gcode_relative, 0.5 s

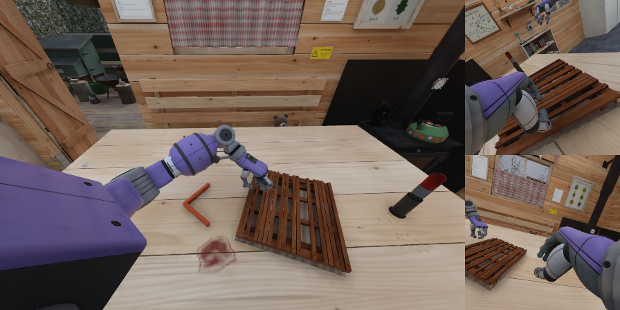R 471 -273 231, 20 52 -83, 82 37 43, 22, tips 15 28 124, 23 65 125, 7 65 125, -10 40 66. L 504 205 77, -6 -22 -97, -32 93 -19, 11, tips 17 -28 106, 18 -66 107, 7 -44 74, -10 -40 65. Base. Head 38 38. Camera 169 53 515, 62 49 -62, 62 -79 0

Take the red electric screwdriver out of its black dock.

T1 G91 G1 X0.0 Y0.0 Z0.0 A0.0 B0.0 C0.0 S21.6
T2 G91 G1 X-9.3 Y14.6 Z65.4 A-3.5 B-0.2 C8.8 S11.5
